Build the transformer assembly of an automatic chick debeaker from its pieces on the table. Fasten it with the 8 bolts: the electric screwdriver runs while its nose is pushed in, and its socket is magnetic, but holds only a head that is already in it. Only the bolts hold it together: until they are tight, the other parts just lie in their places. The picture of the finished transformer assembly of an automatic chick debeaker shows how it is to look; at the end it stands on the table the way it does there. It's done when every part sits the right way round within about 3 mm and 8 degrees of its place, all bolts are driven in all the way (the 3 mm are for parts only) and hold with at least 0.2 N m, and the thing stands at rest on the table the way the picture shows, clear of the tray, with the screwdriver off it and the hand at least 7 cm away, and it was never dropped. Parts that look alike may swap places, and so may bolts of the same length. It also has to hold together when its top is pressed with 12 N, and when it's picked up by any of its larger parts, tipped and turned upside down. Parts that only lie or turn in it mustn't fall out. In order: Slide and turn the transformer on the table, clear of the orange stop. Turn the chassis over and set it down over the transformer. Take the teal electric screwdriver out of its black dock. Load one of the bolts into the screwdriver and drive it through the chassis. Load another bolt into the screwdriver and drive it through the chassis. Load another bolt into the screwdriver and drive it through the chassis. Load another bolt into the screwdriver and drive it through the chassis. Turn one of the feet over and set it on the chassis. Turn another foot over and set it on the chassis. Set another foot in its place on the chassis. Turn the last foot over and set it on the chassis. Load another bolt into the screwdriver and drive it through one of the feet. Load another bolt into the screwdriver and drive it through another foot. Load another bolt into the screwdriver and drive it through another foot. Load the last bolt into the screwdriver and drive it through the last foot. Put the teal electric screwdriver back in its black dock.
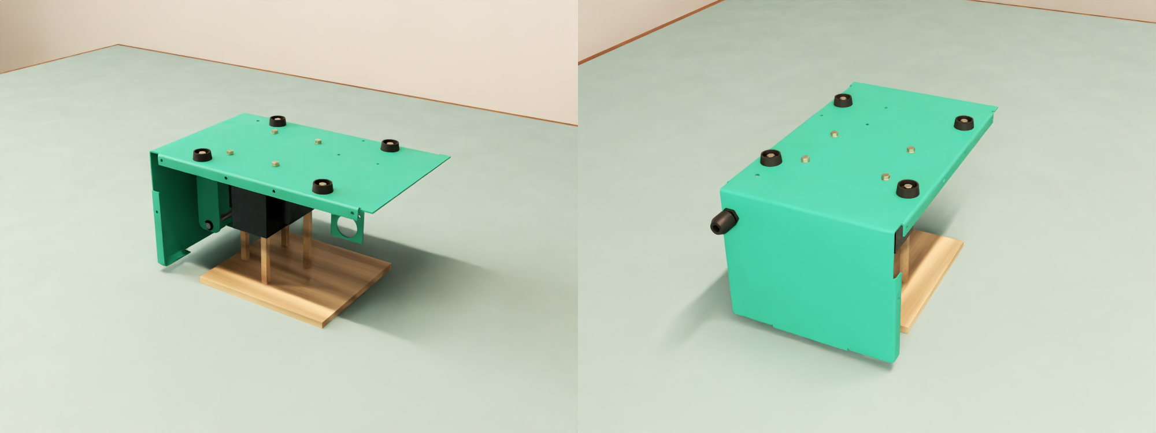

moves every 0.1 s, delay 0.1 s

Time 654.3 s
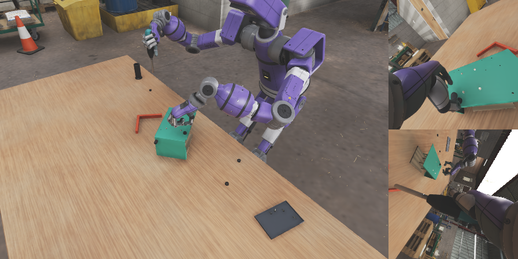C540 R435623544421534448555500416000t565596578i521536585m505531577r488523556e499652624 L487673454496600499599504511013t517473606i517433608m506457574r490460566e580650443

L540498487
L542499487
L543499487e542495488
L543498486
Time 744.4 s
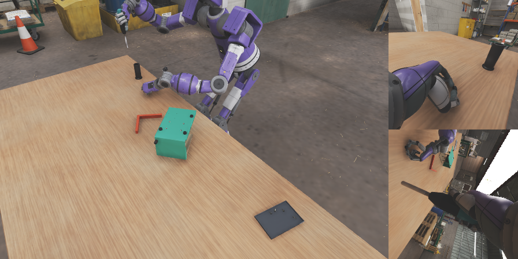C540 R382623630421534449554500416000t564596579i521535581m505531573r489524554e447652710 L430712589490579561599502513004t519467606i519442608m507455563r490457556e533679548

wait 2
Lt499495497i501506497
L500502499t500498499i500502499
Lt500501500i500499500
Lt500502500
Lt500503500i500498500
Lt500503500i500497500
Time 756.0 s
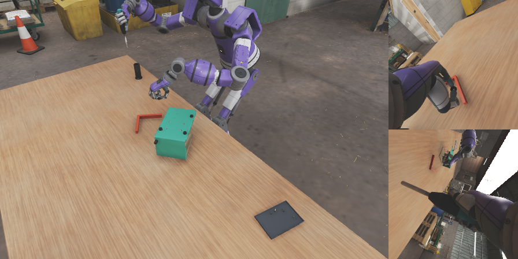C540 R382623630421534449554500416000t564596579i521535581m505531573r489524554e447652710 L454686523498600499599502511004t517467607i518441608m507455562r489457555e552653521

L514487463
L515486463
L516486463i501508495
L516487462
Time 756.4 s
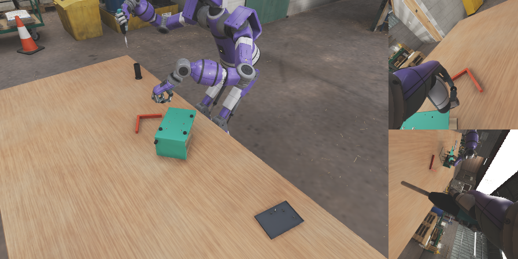C540 R382623630421534449554500416000t564596579i521535581m505531573r489524554e447652710 L460680507498600499599502511004t517467607i518441608m507455562r489457555e557648518

L516487462
L516487464
L515492467e504490497
L511499473
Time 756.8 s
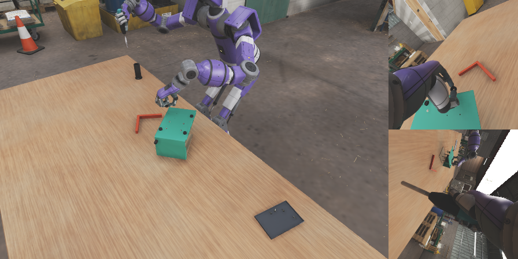C540 R382623630421534449554500416000t564596579i521535581m505531573r489524554e447652710 L467674490498600500599502511004t517467607i518441608m507455562r489457555e560644517

L507501483t500494497
L503501493
hold
hold
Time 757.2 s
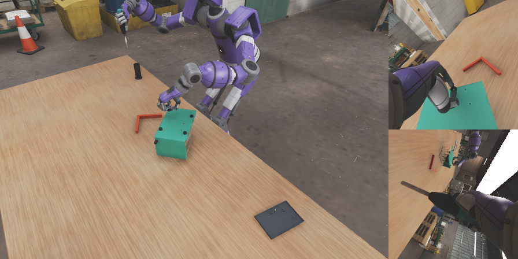C540 R382623630421534449554500416000t564596579i521535581m505531573r489524554e447652710 L470675484498600500599502511004t517467607i518442608m507455562r489457555e560643516

hold
hold
hold
L500500500
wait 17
L500501501
L499506506
L498512510
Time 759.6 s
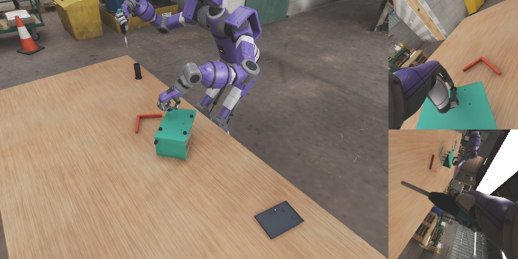C540 R382623630421534449554500416000t564596579i521535581m505531573r489524554e447652710 L469675484498600499599502511004t517467607i518442608m507455562r489457555e560643516

L498515511
L498515508
L499513505
L499509501
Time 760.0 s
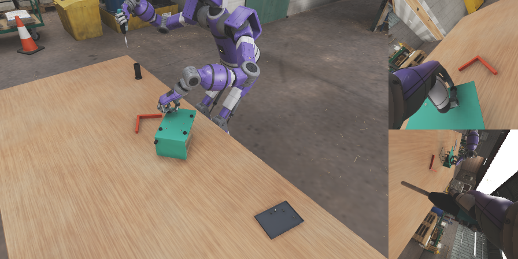C540 R382623630421534449554500416000t564596579i521535581m505531573r489524554e447652710 L469681488498600499599502511004t517467607i518442608m507455562r489457555e561645517

L500505500
hold
Lt500494497
hold
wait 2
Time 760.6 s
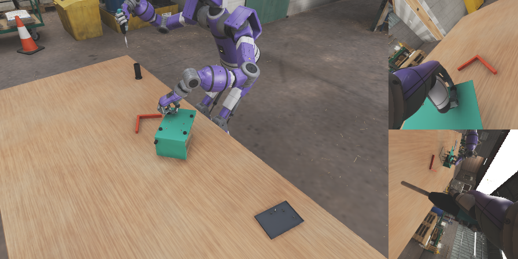C540 R382623630421534449554500416000t564596579i521535581m505531573r489524554e447652710 L468683489498600499599502511004t517467607i518441608m507455562r489457555e561646517

hold
Lt500496498i501506497
Lt500498499i500502499
L500500499t500501500i500499500
Lt500502500
Lt500503501i500498500
Lt500503501i500497500
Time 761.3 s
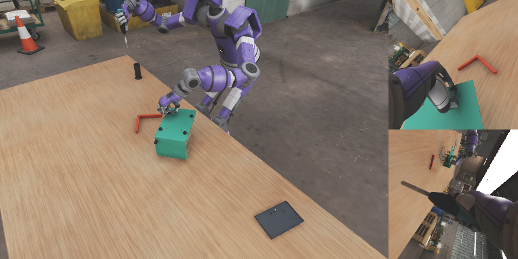C540 R382623630421534449554500416000t564596579i521535581m505531573r489524554e447652710 L468683488498600499599502511006t517468607i518440608m507455562r489457555e561646517

Lt500506501i499493500m500500502r500501502
Lt500506501m500501506r500501505
Lt500506501m500502507
Lt501504499m500501507r500501505
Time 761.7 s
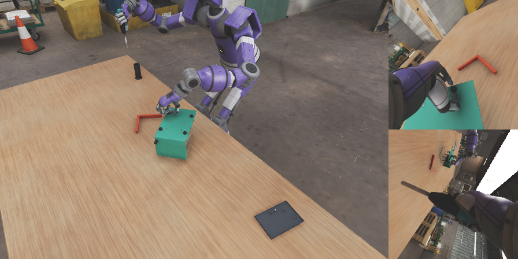C540 R382623630421534449554500416000t564596579i521535581m505531573r489524554e447652710 L468683488498600499599502511014t517474607i517434608m507456566r489458559e561646517

Lm499500506r501501505
hold
L500497500t500498500r500501504
L500490499t500496500m500500501r500501502
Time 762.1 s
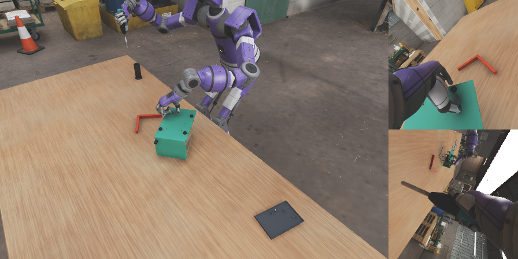C540 R382623630421534449554500416000t564596579i521535581m505531573r489524554e447652710 L468683488498600499599502511017t518477606i517433608m506457573r490459564e561646517

L500483496
L501480490
L502483487
L501490491
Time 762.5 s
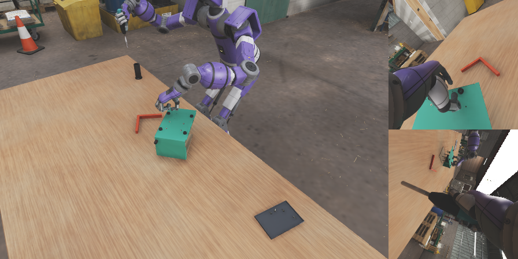C540 R382623630421534449554500416000t564596579i521535581m505531573r489524554e447652710 L468676485498600499599502511013t518473606i517433608m506457574r490460566e560644516

hold
hold
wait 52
B500501500
B500503500
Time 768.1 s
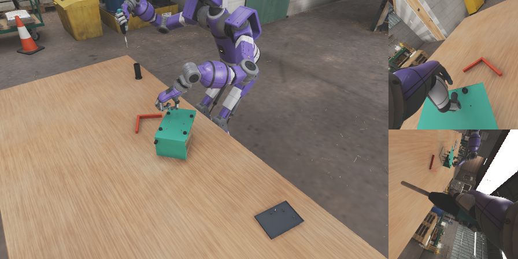C540 R382623630421534449554500416000t564596579i521535581m505531573r489524554e447652710 L469674484498600499599502511013t518473606i517433608m506457574r490460566e559643516

B501505500
B501507500
B502509500
B502511500
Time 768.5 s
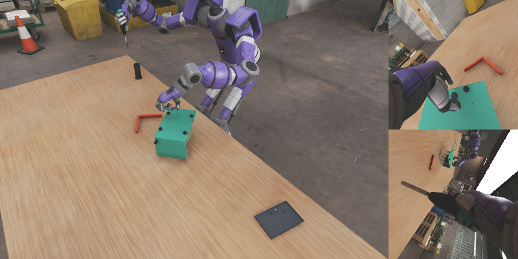C540 R383623629421534449554500416000t564596579i521535581m505531573r489524554e448652708 L469674483498600499599502511013t518473606i517433608m506457574r490460566e560643514

B502513500
B502515500
B503518500
B503519500
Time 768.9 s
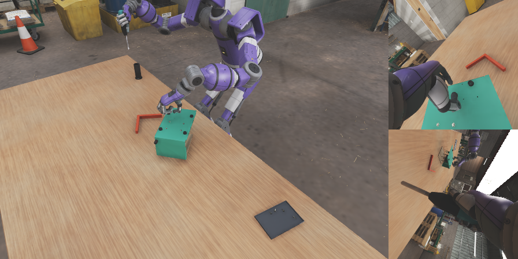C540 R386623623421534449554500416000t564596579i521535581m505531573r489524554e450652703 L472674477498600499599502511013t518473606i517433608m506457574r490460566e562643509

B503521501
B503523501
B504525500
B504526500
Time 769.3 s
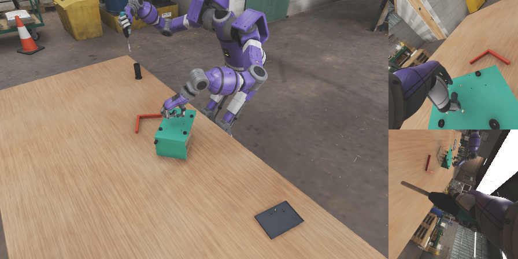C540 R390624615421534449555500416000t564596579i521535581m505531573r489524554e454652695 L477674469498600499599502512013t518473606i517433608m506457574r490460566e567643501

B504528500
B505529500
B505530500
B505532501
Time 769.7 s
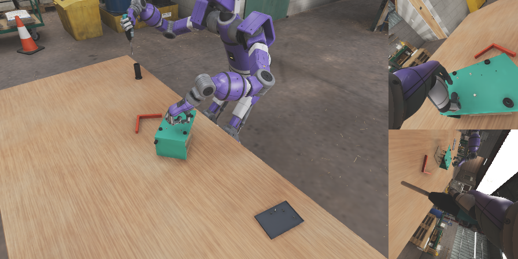C540 R396623604421534449555500416000t564596579i521535581m505531573r489524554e460652684 L482674458498600499599502511013t518473606i517433608m506457574r490460566e572643490

B505533501
B505534500
B505536500
B506536500
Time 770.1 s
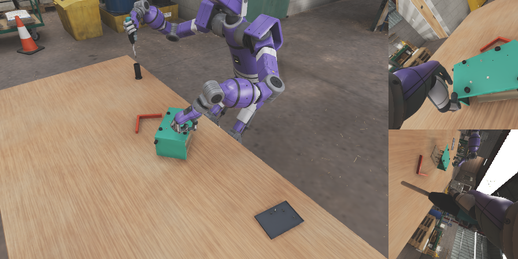C540 R403623591421534449555500416000t564596579i521535581m505531573r489524554e467652671 L490674445498600499599502512013t518473606i517433608m506457574r490460566e579643477

B506538500
B506538501
B506539501
B506539500
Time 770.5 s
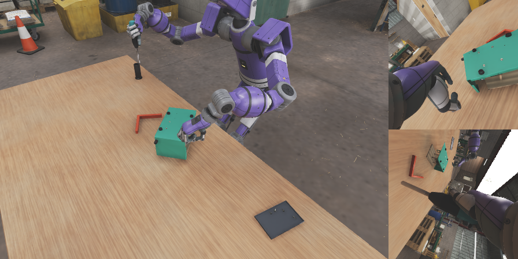C540 R411623576421534449555500416000t564596579i521535581m505531573r489524554e475652656 L497674430498600499599502512013t518473606i517433608m506457574r490460566e587643463

B506540500
B506539501
B506539501
B506540500
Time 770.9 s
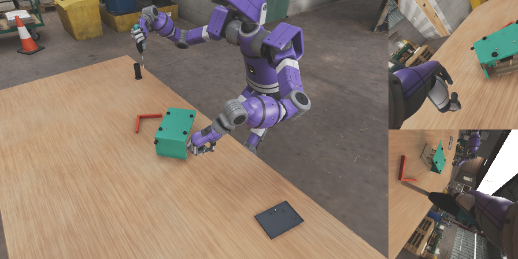C540 R419623560421534448555500416000t564596579i521535581m505531573r489524554e483652640 L506674415498600499599502512013t518473606i517433608m506457574r490460566e596643447

B506541500
B506540500
B506539500
B507540500
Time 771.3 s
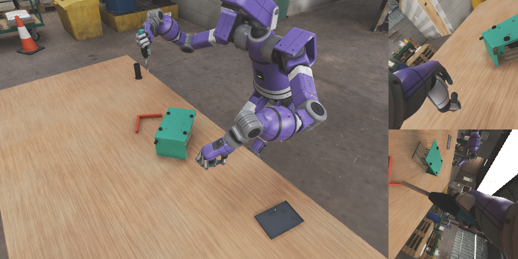C540 R428623544421534448555500416000t564596579i521535581m505531573r489524554e491652624 L515674399498600500599502512013t518473606i517433608m506457574r490460566e604643432

B506539501
B506538501
B506538500
B506537500
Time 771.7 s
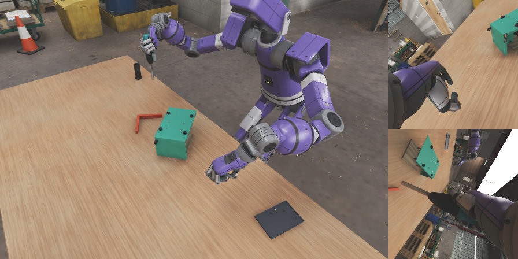C540 R436623528422534448555500417000t564596579i521535581m505531573r489524554e499652609 L523674383498600499599502512013t518473606i517433608m506457574r490460566e613643416

B505537501
B505535501
B505534500
B505533500
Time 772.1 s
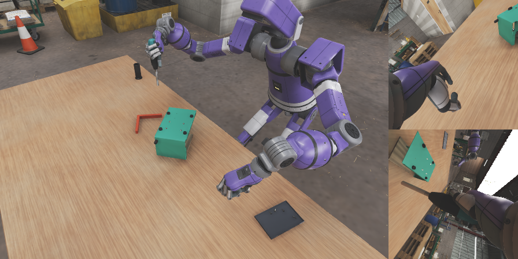C540 R444623514422534448555500417000t564596579i521535581m505531573r489524554e507652594 L531674369498600499599502512013t518473606i517433608m506457574r490460566e621643402

B505532500
B505530500
B505529500
B504527501
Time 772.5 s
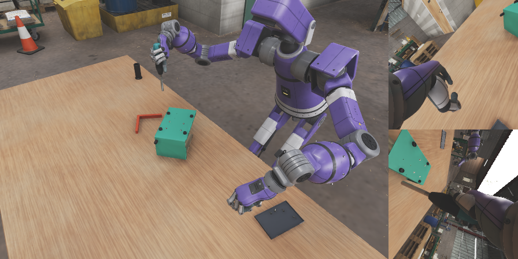C540 R450623501422534448555500417000t564596579i521535581m505531573r489524554e514652582 L538674356498600499599502512013t518473606i517433608m506457574r490460566e627643389

B504525501
B504523500
B503522500
B503520500
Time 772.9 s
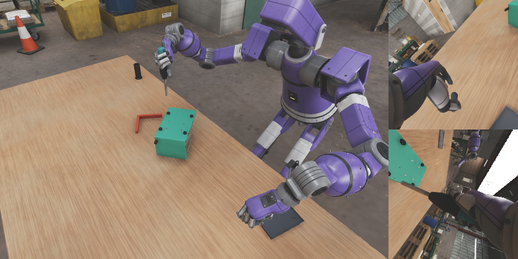C540 R456623491422534448555500417000t564596579i521535581m505531573r489524554e519652572 L543674346498600499599502512013t518473606i517433608m506457574r490460566e633643379

B503518500
B503517500
B502515500
B502513500
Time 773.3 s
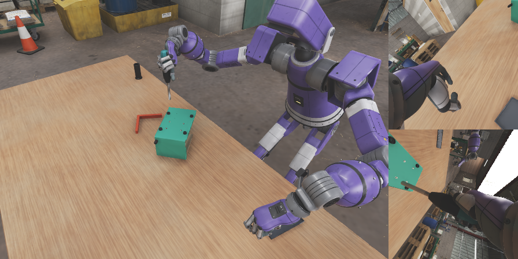C540 R459623484422534448555500417000t564596579i521535581m505531573r489524554e523652564 L547674339498600499599502512013t518473606i517433608m506457574r490460566e637643372

B502510500
B501508500
B501507500
B501505500
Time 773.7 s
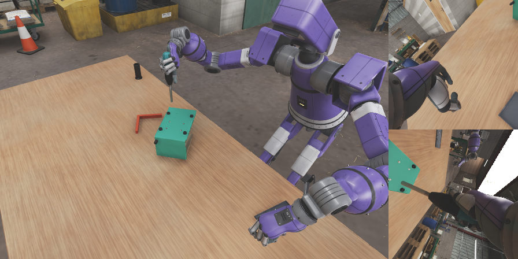C540 R462623479422534448555500417000t564596579i521535581m505531573r489524554e525652560 L550674335498600499599502512013t518473606i517433608m506457574r490460566e639643368

hold
hold
hold
hold
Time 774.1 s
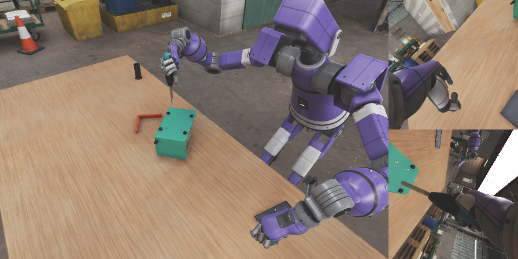C540 R462623478422534448555500417000t564596579i521535581m505531573r489524554e526652559 L550674333498600499599502512013t518473606i517433608m506457574r490460566e640643367

hold
hold
hold
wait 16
L507505504502498501500i500501499
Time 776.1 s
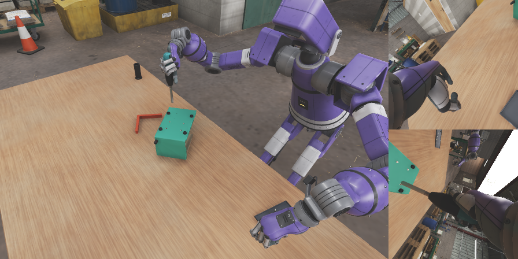C540 R462623478422534448555500417000t564596579i521535581m505531573r489524554e526652559 L550674333498600499599502512013t518473606i517433608m506457574r490460566e640643367

L520513512506494502500t500497499i501505498r500500499
L530519517509492503500t500491497i502510496m500500497r500500497
L532519519509491503500t501484493i503516492
L532520518510491503500t502484493i503515493m500500497r500500497
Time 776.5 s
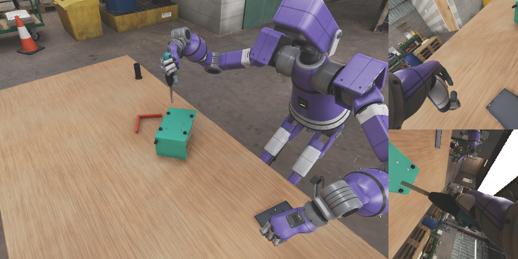C540 R462623478422534448555500417000t564596579i521535581m505531573r489524554e526652559 L559680339494600508597504522004t518468605i519440605m506457572r490460564e650645368

L531520518510491503500t502487494i502512495m500500497r500500497
L532520518510491503500t501495499i500505500m500500497
L533520519510491503500t500495499i499504500m500500497r500500497
L531519518509492503500t500498500i499502501m500500497r500499497
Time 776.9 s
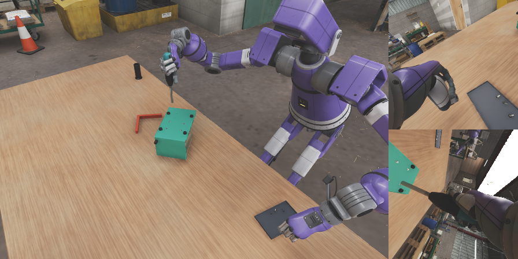C540 R462623478422534448555500417000t564596579i521535581m505531573r489524554e526652559 L573689347488597521593504536000t518459603i520448603m506457568r490460561e669643371

L528518517508492502500t499506503i499494504m500500506r500500506
L520513512506494501500t499506503r500501506
hold
L502501501501500500500r500500502
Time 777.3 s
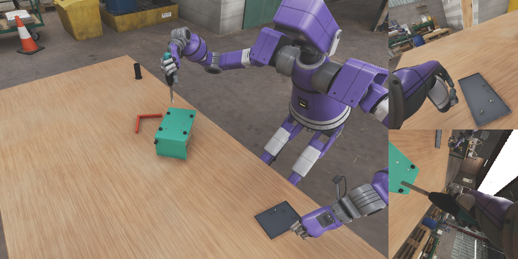C540 R462623478422534448555500417000t564596579i521535581m505531573r489524554e526652559 L583695354483594529589502546000t517464606i519443607m506457573r490460565e681633374

hold
hold
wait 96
Lt500501500i499499500
L501504503499507500500
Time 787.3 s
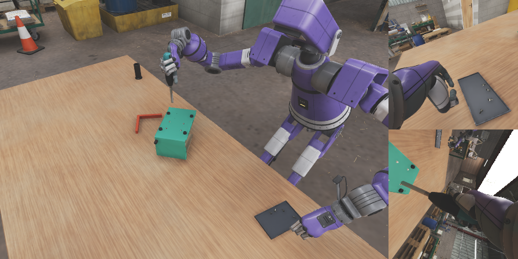C540 R462623478422534448555500417000t564596579i521535581m505531573r489524554e526652559 L583695354483594529589502545001t517465606i519442608m506457574r490460566e681633374

L503509507499516499500i499498500
L504512509498520499500i500499500
L504513511498522499500t501502500i500498500
L504512511498521498500t500501500i500499500e490512498
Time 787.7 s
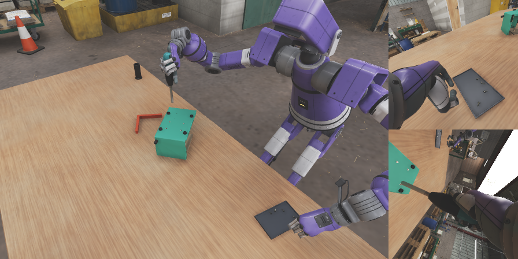C540 R462623478422534448555500417000t564596579i521535581m505531573r489524554e526652559 L584699357490595530596502527002t517466606i518440608m506457574r490460566e680637374

L503511510498521498500t500502500i500498500
L503511510498521498500
L504512511498521499500
L503508507499513499500
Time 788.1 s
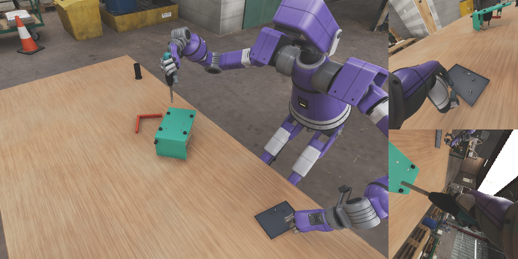C540 R462623478422534448555500417000t564596579i521535581m505531573r489524554e526652559 L586704361502596529600500495005t517468606i518438608m506457574r490460566e675643374

L501503503500505499500
hold
hold
hold
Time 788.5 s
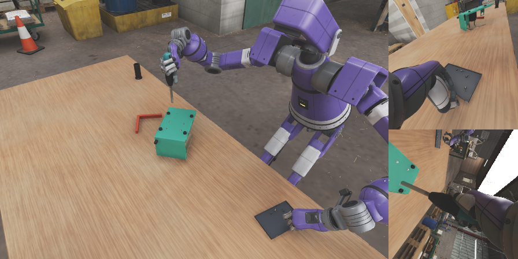C540 R462623478422534448555500417000t564596579i521535581m505531573r489524554e526652559 L587706363506596527598499483006t517468606i518438608m506457574r490460566e673645373

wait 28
L502503507499497499500
L504508517499492498500
L505511519500491497500
L503512514500494498500
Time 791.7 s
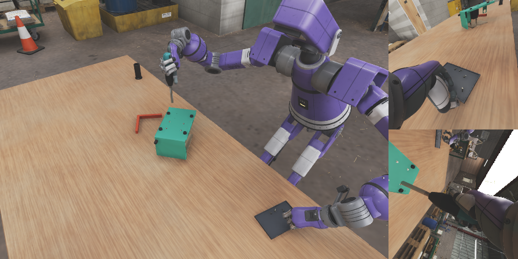C540 R462623478422534448555500417000t564596579i521535581m505531573r489524554e526652559 L588708366506596527599497488006t517468606i518438608m506457574r490460566e676643374

L501511508500496499500
L500507502
L500504500
L500504500
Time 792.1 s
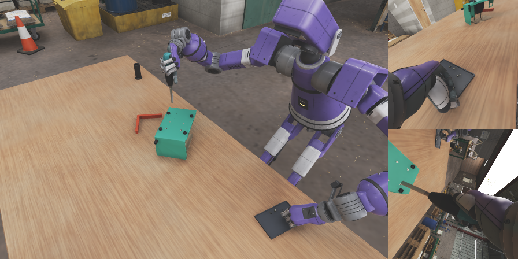C540 R462623478422534448555500417000t564596579i521535581m505531573r489524554e526652559 L589712370506596527600495495006t517468606i518438608m506457574r490460566e677643375

hold
hold
Li499500501
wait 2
Lt500500501
hold
Lt500498501i500502501
Lt500495500i500505500
L501503500
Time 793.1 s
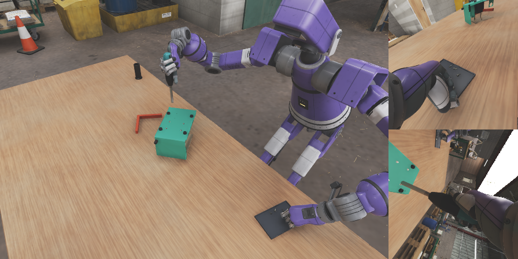C540 R462623478422534448555500417000t564596579i521535581m505531573r489524554e526652559 L589712370506596527600495495005t517467607i518439608m506457574r490460566e677643375

Li500505500
Li500504501
Lt500499500i500504501
Lt500499500i500504500
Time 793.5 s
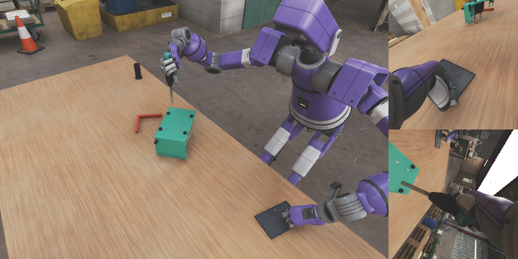C540 R462623478422534448555500417000t564596579i521535581m505531573r489524554e526652559 L589712370506596527600495495000t518463606i519445607m506457574r490460566e677644375

Lt500498500
Lt500496500
hold
Lt500501500i500500501
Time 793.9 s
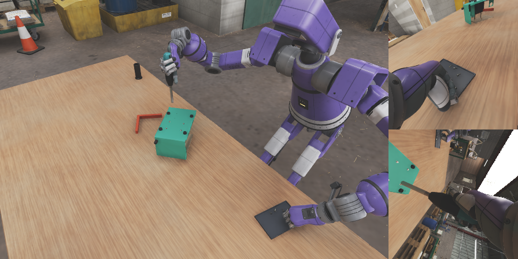C540 R462623478422534448555500417000t564596579i521535581m505531573r489524554e526652559 L589712370506596527600495495000t518461606i519448607m506457574r490460566e677644375

Lm500500499r500500499
hold
Li500501500
Lt500499500r500500499
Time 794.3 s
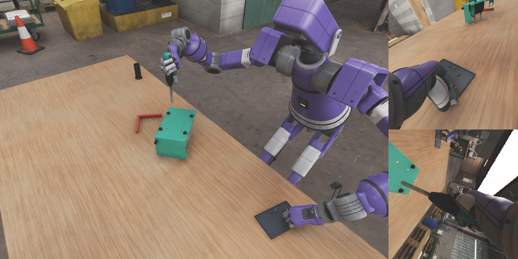C540 R462623478422534448555500417000t564596579i521535581m505531573r489524554e526652559 L589712370506596527600495495000t518462606i519448607m506457573r490460565e677644375

L501500501t500498499i500502499m500499498r500499498
L501499500r500500497
L501497500m500500497r500500497
L500495500r500500498
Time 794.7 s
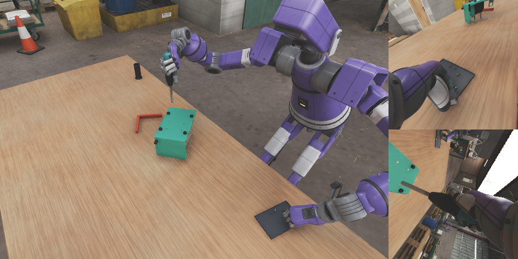C540 R462623478422534448555500417000t564596579i521535581m505531573r489524554e526652559 L589712370506596527600495495000t518462606i519448607m506456571r490459563e677643375

L500494499m500500498
L500493499r500499499
hold
hold
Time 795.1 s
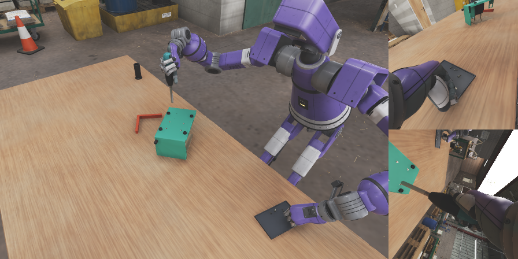C540 R462623478422534448555500417000t564596579i521535581m505531573r489524554e526652559 L589710370506596527600495495000t518462606i519448607m506456569r490459561e677642374

hold
hold
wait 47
R501499498 L499494500
R501498493499499499500 L496485501501500500500
